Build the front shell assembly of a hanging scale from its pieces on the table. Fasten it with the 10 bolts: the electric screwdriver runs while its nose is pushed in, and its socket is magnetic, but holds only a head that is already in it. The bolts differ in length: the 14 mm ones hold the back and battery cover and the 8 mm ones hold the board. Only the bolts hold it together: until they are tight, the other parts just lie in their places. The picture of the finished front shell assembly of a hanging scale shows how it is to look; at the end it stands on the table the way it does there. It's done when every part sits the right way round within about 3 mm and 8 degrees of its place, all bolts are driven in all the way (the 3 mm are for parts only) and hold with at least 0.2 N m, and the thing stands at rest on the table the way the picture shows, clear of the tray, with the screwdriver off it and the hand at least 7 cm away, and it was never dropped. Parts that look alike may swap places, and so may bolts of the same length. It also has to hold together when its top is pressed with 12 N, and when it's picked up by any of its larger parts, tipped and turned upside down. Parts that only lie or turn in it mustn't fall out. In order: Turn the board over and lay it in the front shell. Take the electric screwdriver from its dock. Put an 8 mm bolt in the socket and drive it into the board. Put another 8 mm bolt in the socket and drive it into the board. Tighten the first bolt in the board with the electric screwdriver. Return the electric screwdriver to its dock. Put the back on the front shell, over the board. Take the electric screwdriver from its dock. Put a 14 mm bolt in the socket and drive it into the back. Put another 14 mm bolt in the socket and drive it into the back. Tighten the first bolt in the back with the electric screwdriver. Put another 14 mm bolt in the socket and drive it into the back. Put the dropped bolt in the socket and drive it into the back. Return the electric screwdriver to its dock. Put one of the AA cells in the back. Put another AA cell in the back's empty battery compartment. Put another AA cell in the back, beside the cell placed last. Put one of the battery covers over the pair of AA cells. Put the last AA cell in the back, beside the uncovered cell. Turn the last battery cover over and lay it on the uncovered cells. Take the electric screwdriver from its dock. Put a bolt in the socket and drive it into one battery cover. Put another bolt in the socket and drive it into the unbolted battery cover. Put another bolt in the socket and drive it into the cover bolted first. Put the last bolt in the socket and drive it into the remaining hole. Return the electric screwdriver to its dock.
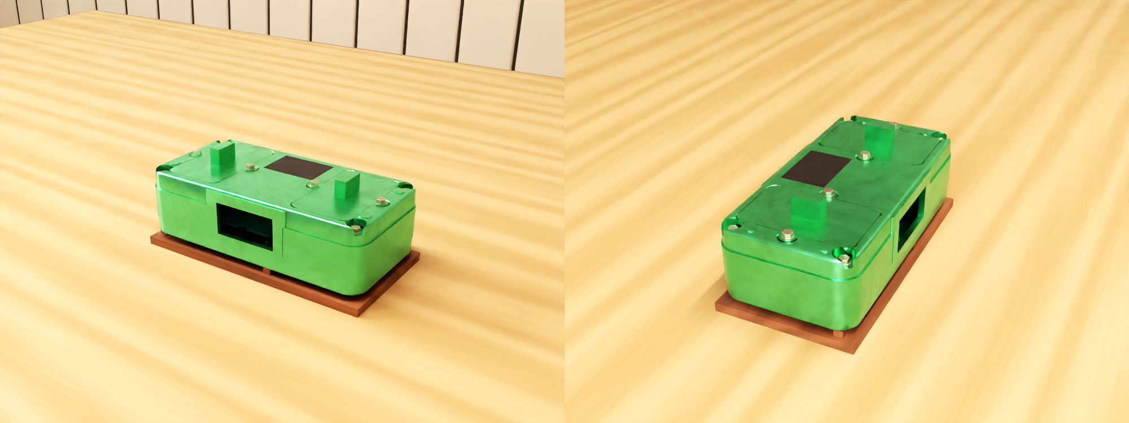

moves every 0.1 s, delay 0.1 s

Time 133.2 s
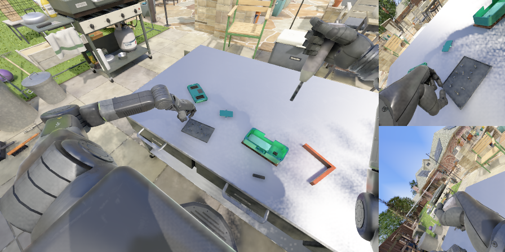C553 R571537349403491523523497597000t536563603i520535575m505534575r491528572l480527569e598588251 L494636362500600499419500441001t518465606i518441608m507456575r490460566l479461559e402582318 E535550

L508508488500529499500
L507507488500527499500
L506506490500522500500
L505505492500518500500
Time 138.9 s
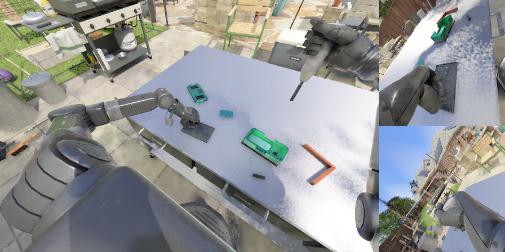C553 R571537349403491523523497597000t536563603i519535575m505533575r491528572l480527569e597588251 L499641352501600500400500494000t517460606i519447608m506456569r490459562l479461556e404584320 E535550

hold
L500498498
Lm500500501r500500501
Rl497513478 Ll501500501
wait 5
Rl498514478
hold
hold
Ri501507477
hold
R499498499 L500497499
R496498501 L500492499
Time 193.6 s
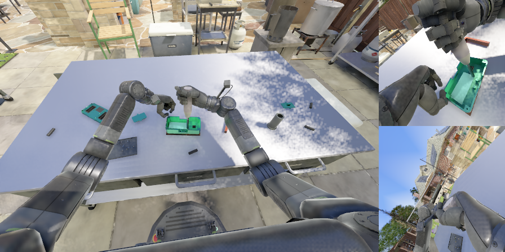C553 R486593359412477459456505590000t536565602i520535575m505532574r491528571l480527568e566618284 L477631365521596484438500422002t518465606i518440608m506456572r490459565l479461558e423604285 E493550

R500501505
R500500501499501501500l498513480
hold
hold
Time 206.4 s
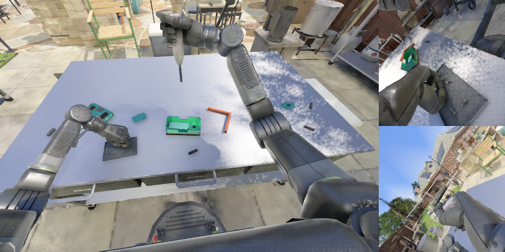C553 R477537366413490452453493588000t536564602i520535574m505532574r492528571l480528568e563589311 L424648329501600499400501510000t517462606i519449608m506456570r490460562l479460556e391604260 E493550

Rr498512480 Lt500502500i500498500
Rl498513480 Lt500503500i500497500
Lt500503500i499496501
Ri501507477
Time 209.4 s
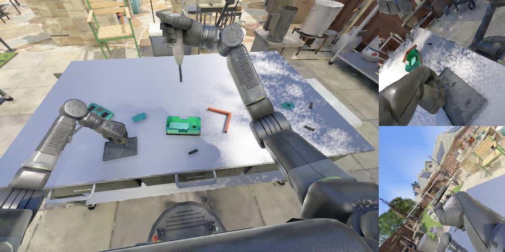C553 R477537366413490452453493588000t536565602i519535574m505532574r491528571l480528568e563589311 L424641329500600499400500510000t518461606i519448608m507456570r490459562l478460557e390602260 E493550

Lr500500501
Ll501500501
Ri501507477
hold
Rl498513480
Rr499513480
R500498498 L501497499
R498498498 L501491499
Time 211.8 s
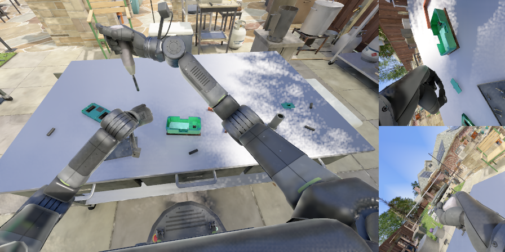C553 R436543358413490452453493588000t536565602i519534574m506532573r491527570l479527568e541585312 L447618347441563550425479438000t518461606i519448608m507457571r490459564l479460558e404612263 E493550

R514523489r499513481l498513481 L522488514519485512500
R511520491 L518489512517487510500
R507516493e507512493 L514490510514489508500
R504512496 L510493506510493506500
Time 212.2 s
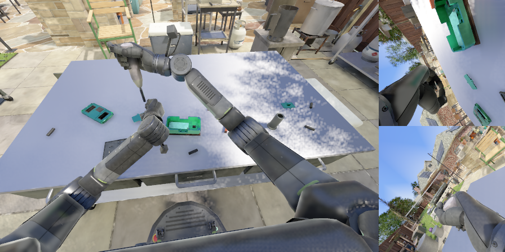C553 R440553354413490452453493588000t536565602i519534574m506532573r492527570l479528568e547594308 L454613352424542550440486421000t518461606i519448608m507457571r490459564l479460558e418616269 E493550

R501507497 L507495503506496504500
Rm500513482 L503497501
hold
Rl499513480 L500499499500500501500
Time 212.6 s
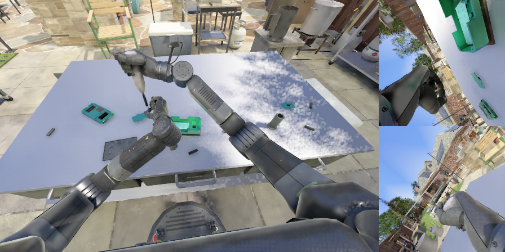C553 R441558353413490452453493588000t536565602i519534574m506532573r492527570l479528568e548597306 L458611355417531547449492414000t518461606i519448608m507457571r490459564l479460558e424616271 E493550

Rr498513481
hold
Rm499513482l498513480
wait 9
Ri502508478
hold
Rm500513482r499513481
hold
Rl498513480
Rt498508495
hold
hold
hold
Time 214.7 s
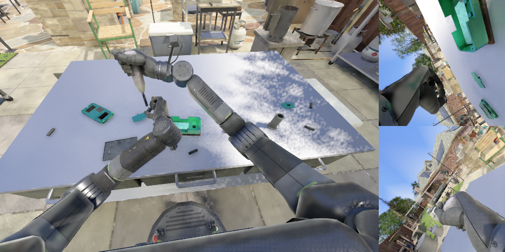C553 R441558353413490452453493588000t537565602i520534574m506532573r491527570l479528568e548596306 L457611355417530547449492414000t518461606i519448608m507457571r490459564l479460558e424616271 E493550

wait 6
Rr498513481
hold
hold
L499498500t500498499i501503498r500500499l500500499
Rm500513483 L497497501i501504498m500500498r500500497l500500498
Rt497509495 L496496502500499500500t500497499m500500497
L497496502m500500497r500500497l500500498
Ri501508478 L499496501m500500497r500499497l500500498
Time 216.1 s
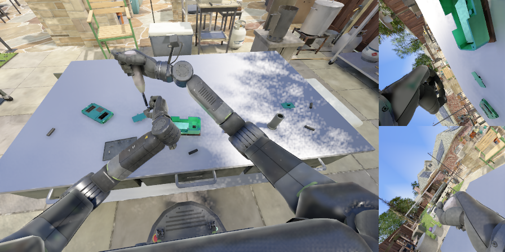C553 R441558353413490452453493588000t537565602i520534574m506532573r491527570l479528568e548596306 L456610356417530546449492414000t518461606i520449608m507456570r490460562l479460556e423616272 E493550

L500496500m500500497
Lm500499498l500499498
L500498499r499499499
hold
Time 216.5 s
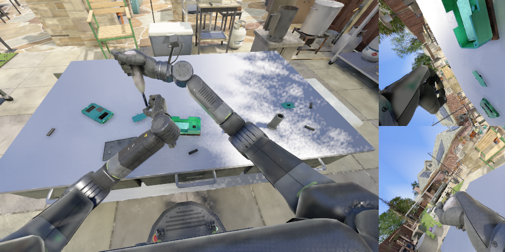C553 R441558353413490452453493588000t537565602i519534574m506532573r491527570l479528568e548596306 L456609356416530546450492414000t518461606i520449608m507456566r490459559l479460554e423615272 E493550

hold
L500498499
L501498498
hold
Rt496508494r499513481 L502499499
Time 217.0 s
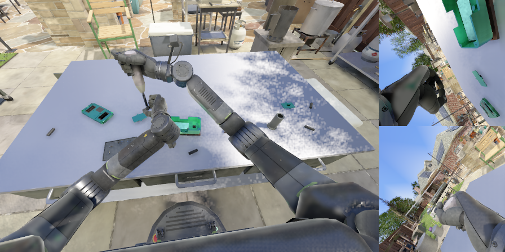C553 R441558353413490452453493588000t537565602i519534574m506532573r491527570l479528568e548596306 L456609356416530546450492414000t518461606i520449608m507455566r490458558l479459553e423615272 E493550

hold
L501498500i501504497
R501498499501499500500
L500498500
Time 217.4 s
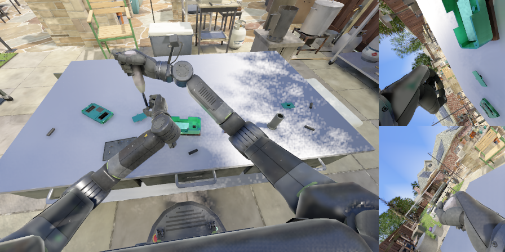C553 R441558353413490452453493588000t536566601i519534574m506532573r492527570l479528568e548596306 L456609356416530546450492414000t518461607i520449608m507455566r490458558l479459553e423615272 E493550

Rt497507496 Li500504497
Ri502508478m499513482 L500498499
hold
Rl498513479
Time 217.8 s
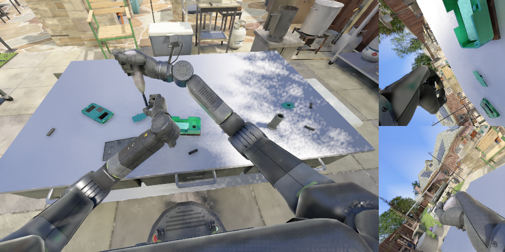C553 R441558353413490451452493587000t536566601i519534574m506532573r492527570l479528568e547597306 L456609357416530546450492414000t517461606i520448608m507455566r490458558l479459553e423615273 E493550

hold
hold
hold
Rr498513481
hold
hold
Rt498507496
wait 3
L501499499
L501500499
Rm500513482 Lt500498499
L500500499
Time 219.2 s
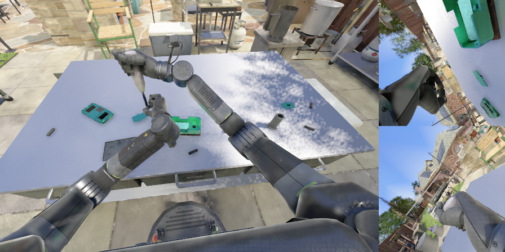C553 R441558353413490451452493587000t537565602i520534574m505532573r491527570l479528567e547597306 L456609357416530546450492414000t517461606i519448608m507455566r490458558l479459553e423615273 E493550

hold
hold
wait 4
L501499499
Rt497507496l499513480 L501498499
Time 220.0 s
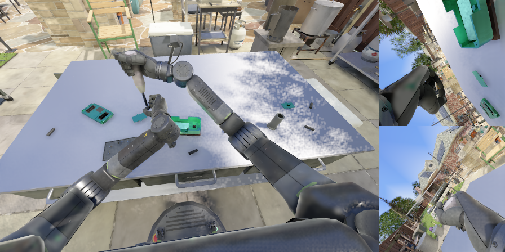C553 R441558353413489451452493587000t537565602i520534574m505532573r491527570l479528567e547597306 L456609357416530546450492414000t517461606i519448608m507455566r490458558l479459553e423615272 E493550

Lt500499499i500502498
Lt500499500i500501500
L501499499t500501500i500499500
Rl498513480 Lt500502500i500498500
Lt500503500i500497500
Lt500505500i499493500m500500502r500500502l500500502
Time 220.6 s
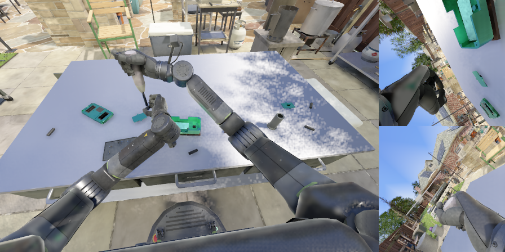C553 R441558353413490451452493587000t537565602i520534574m505532573r491527570l479528567e547597306 L456609357416530546450492414000t517462606i519448608m507455566r490458558l479459553e423615272 E493550

Rr499513482l499513480 Lm500502504r500502503l501502503
Rl498513480 Lt500502500m500500505r500502504l501502503
Lm500500502r500502503l501502503
Lm500500502r500501503l500500502
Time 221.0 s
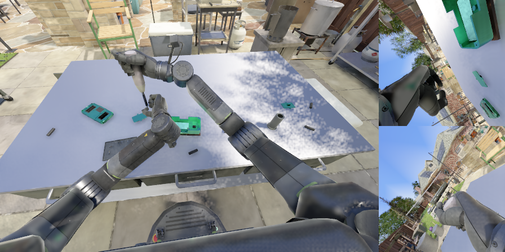C553 R441558353413490451452493587000t537565602i520534574m505532573r492528571l479528568e547597306 L456609357416530546450492414002t517466606i518441608m507457570r490460562l479461556e423615272 E493550

Rr499513481 Lt501500500m499500502l500500502
Lr500500502
Lm500500502l500500501
Lm500500502r500499501l500499501
Lm500500502r500499501
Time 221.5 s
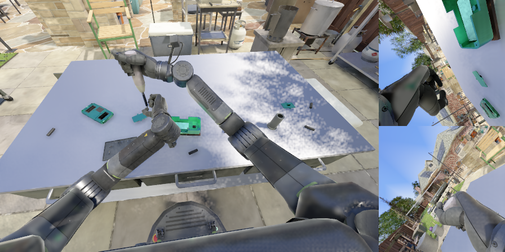C553 R441558353413490451452493587000t537565602i520534574m505532573r492528570l479528567e547597306 L456609357416530546450492414003t518466606i518440608m506456572r490461565l479461559e423615272 E493550

Ll500500501
hold
hold
Rm500512482r498513481
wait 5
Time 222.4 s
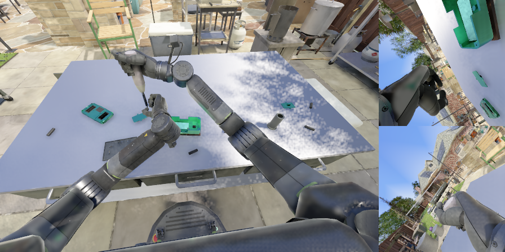C553 R441558353413490451452493587000t537565602i520534574m506532573r491528570l479528567e547597306 L456609357416530546450492414003t518466606i518440608m506457574r490460566l478461560e423615272 E493550

hold
hold
Rt497507495l499513480
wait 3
Rl498513480
hold
hold
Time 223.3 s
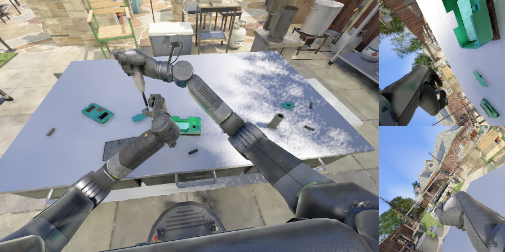C553 R441558353413490451452493587000t537566601i520534574m506532573r491528570l479528568e547597306 L456609357416530546450492414003t518466606i518440608m506457574r490460566l478461560e423615272 E493550

hold
hold
R500497499t497506497i501508478
R500493499e503495504
R499488500
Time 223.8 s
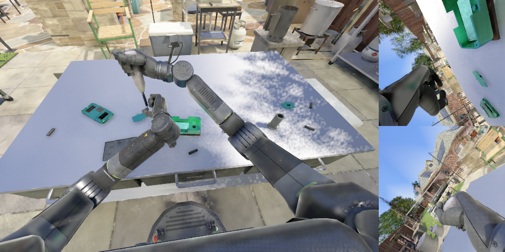C553 R441558353413490451452493587000t537565601i519534574m506532573r491528570l479528567e547597306 L456609357416530546450492414003t518466606i518440608m506457574r490460566l478461560e423615272 E493550

R497482502
R494478504r499512480 L501499499
R492474507 L503501498
R496478510 L506502495
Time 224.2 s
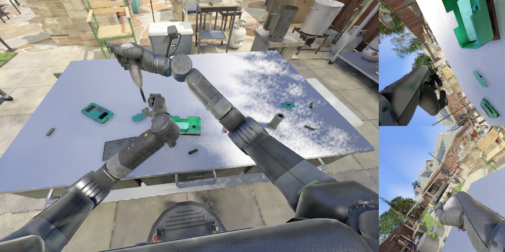C553 R440552354413490451452493587000t536565602i519534574m506532573r491528570l479528567e546592309 L456609356416530546450492414003t518466606i518440608m506457574r490460566l478461560e423615272 E493550

R513493507502500500500 L511497486
R533510503502499500500i502508478 L511492480500500498500
R545522499503499501500 L498495481498499492500t500497499i501503499m500500499r500500499l500500499
R546526497503498501500m499512482e529524486 L481501487495498485500i501504498m500500497r500500497l501500497
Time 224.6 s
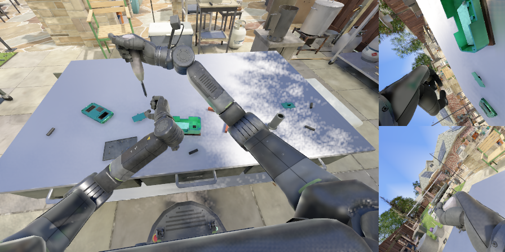C553 R444549357414490451451491587000t536565602i519534574m506532573r492527570l479528567e548591310 L460608352417531546449492414003t518466606i518440608m506457574r490460566l478461560e426616271 E493550

R542533496504497501500 L468508495493496479500
R536537495504497501500t497507496 L466511502492495476500t500501501i500499501m500500502r500500501l500500501
R527543493505496502500 L468513505492495474500i499498501m500500502l500500502
R519546490505496502500 L472513505492495474500i499498501m500500502
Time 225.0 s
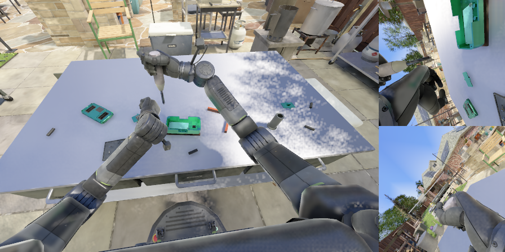C553 R459560357415490449450487586000t536565602i519534574m505532573r492527570l479528567e557602303 L451611349424552540451497413000t518463606i519444606m506457571r490460563l479461557e420618266 E493550

R507545489505496502500e496519482 L479514505492494474500
R498541489504497501500 L484515505492494474500
R495533493 L489516506492495474500
R498527496 L492516507492495474500
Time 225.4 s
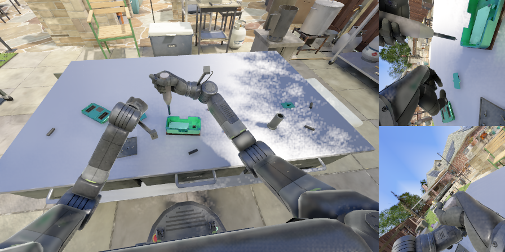C553 R466580353418491444447480582000t536565602i519534574m505532573r492527570l479528567e556610295 L441619352449582526459503409001t518465607i518442608m506457574r490460566l479461559e418619263 E493550

R500519497 L497516508492495474500
R501512497 L502516508493494474500
Rm500512482r498513481 L506517508492494474500
L511517509492495474500e510500504
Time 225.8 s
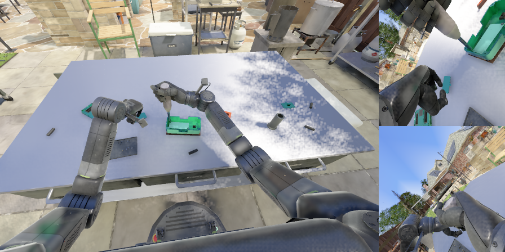C553 R465590352418491444446480582000t536565602i519534574m505532573r492527570l479528567e554613292 L441626355481597512468506406001t518465607i518442608m506457574r490460566l479461559e420620263 E493550

R500498499t497507495 L516516510492495474500e503497506
L521516510493495475500e496496505
L525516510493495475500e499497505
L528516510493495476500e502498505
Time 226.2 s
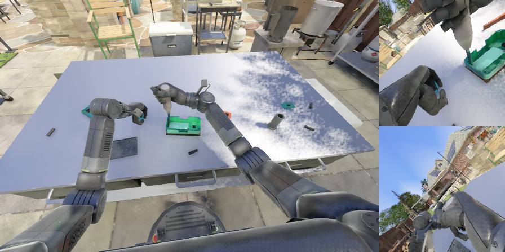C553 R465590352418491444446480582000t536565602i519534574m505532573r491527570l479528567e554613292 L446633358512599502476505403001t518465607i518442608m506457574r490460566l479461559e422620265 E493550

L527514508494496479500e503498505
L522512507495496484500e500498504
L515507505497497489500e498498503
L509504503498498493500
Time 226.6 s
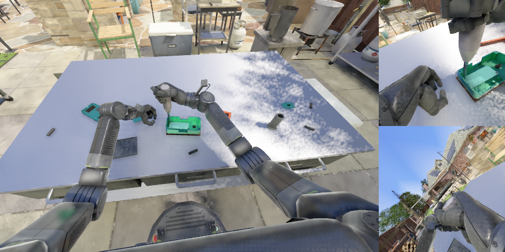C553 R465590352418491444446480582000t536565601i519534574m505532573r491527570l479528567e554613292 L459640362544589493483501401001t518465607i518442608m506457574r490460566l479461559e423619267 E493550

L504501500
Rt498507497
hold
Rr499513481l498513481
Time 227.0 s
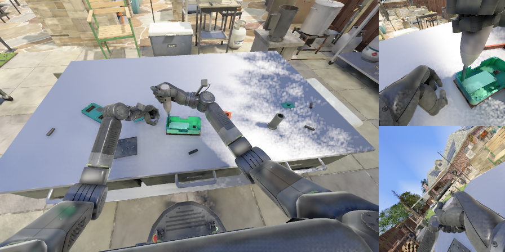C553 R465590352418491444446480582000t536565601i519534574m505532573r491527570l479528567e554613292 L461641363550586492485500401001t518465607i518442608m506457574r490460566l479461559e423618267 E493550

R501498499501500500500
Rt497508495
hold
L501499499
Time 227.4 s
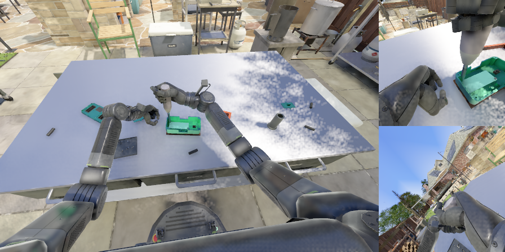C553 R465590352418491444446479582000t537565603i519534574m505532573r492528570l479528568e554613292 L461641363550586493485500401001t518465607i518442608m506457574r490460566l479461559e423619267 E493550

hold
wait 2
Rt497508494
Rm500513482
Rl498513480
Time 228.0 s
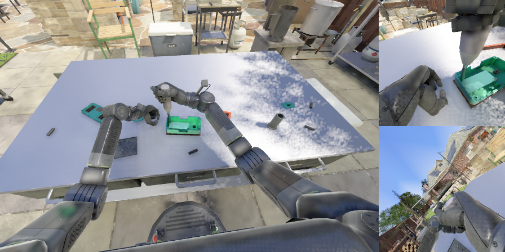C553 R465590352418490444446479582000t537565602i519534574m505532573r492528570l479528568e554613292 L461641363550586493485500401001t518465607i518442608m506457574r490460566l479461559e423619267 E493550

hold
hold
hold
hold
Rr498513481
Rt497507496
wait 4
R502500499
R503502499
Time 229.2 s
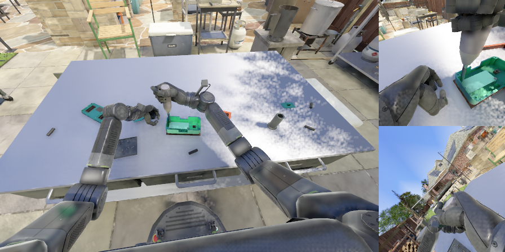C553 R465590352418490444446479582000t537565601i519534574m506532573r491527570l479528568e554613292 L461641363550586493485500401001t518465607i518442608m506457574r490460566l479461559e423619267 E493550

R503502499
R502500499
R501500499
hold
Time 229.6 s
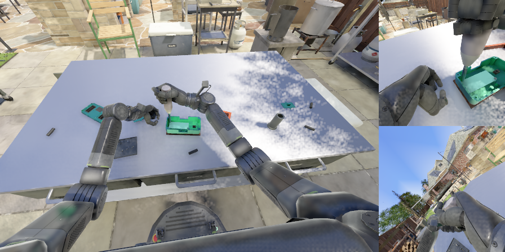C553 R466591352418490444446479582000t537565601i519534574m506532573r491527570l479528568e554613292 L461641363550586493485500401001t518465607i518442608m506457574r490460566l479461559e423619267 E493550

hold
hold
Rt498508496
R501499499
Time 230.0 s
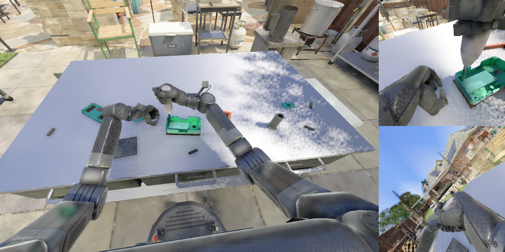C553 R466592352418491444446479582000t537565601i519534574m506532573r491527570l479528568e554613292 L461641363550586493485500401001t518465607i518442608m506457574r490460566l479461559e423619267 E493550

hold
hold
hold
R500498499
R500497499
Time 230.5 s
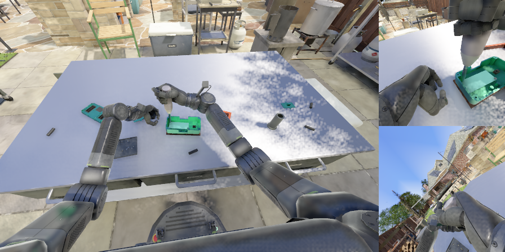C553 R466592352418491444446479582000t537565602i520534574m506532573r491527570l479528568e554613292 L461641363550586493485500401001t518465607i518442608m506457574r490460566l479461559e423619267 E493550

R500496498
Rt497508494
R501496498
hold
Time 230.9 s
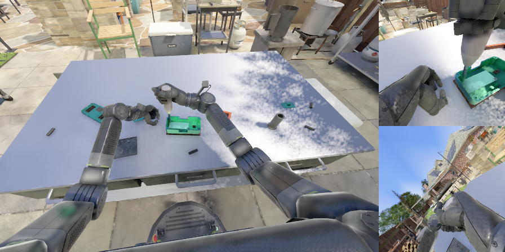C553 R466591351418491444446479582000t537565602i520534574m506532573r491527570l479528568e555613292 L461641363550586493485500401001t518465607i518442608m506457574r490460566l479461559e423619267 E493550

Rt497508495
hold
R500498499
Rm499513483
hold
Rt497507496i501508478
hold
Rr499513481l499513480
Rm500513483
hold
hold
Rl498513480
Rt497507496
Ri502508478
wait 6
Rr498513482
hold
R501499499
R501500499
hold
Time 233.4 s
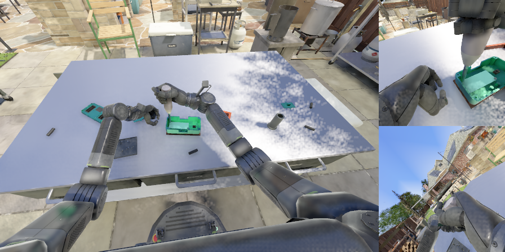C553 R466591351418491444446479582000t537565602i519534574m505532573r491528570l479528568e555613292 L461641363550586493485500401001t518465607i518442608m506457574r490460566l479461559e423619267 E493550

R500500500
hold
hold
R501498498r499513481
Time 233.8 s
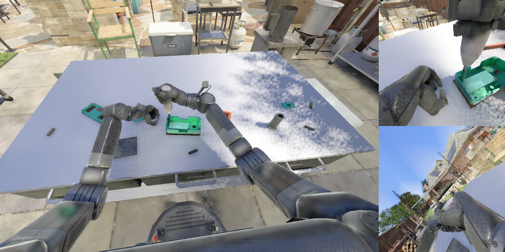C553 R466592352418491444446479582000t537565602i519534574m505532573r491528570l479528568e554613292 L461641363550586493485500401001t518465607i518442608m506457574r490460566l479461559e423619267 E493550

hold
hold
R500498499
hold
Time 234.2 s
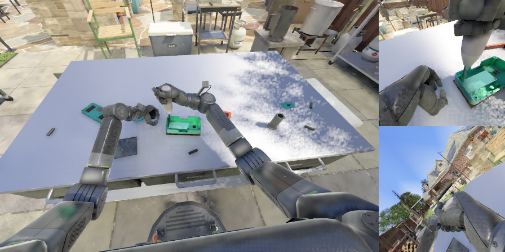C553 R466592352418491444446479582000t537565602i519534574m505532573r492528570l479528568e555613292 L461641363550586493485500401001t518465607i518442608m506457574r490460566l479461559e423619267 E493550

hold
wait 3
R500498497
R500499497m500513482
R500499496
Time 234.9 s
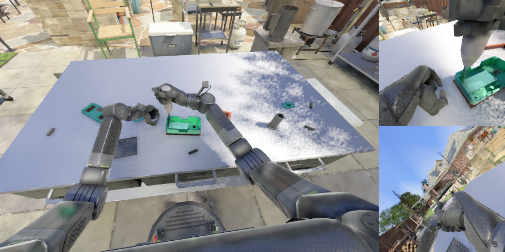C553 R466592351418490444446479582000t537565602i519534574m505532573r492528570l479528568e554613291 L461641363550586493485500401001t518465607i518442608m506457574r490460566l479461559e423619267 E493550

hold
hold
hold
R500497500
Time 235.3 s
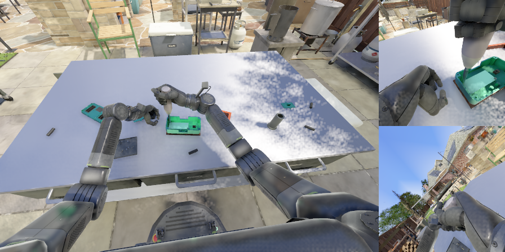C553 R466592351418490444446479582000t537565602i519534574m506532573r492528570l479528568e555614291 L461641363550586493485500401001t518465607i518442608m506457574r490460566l479461559e423619267 E493550

R500496500
R501495499
R501496499
R501497499
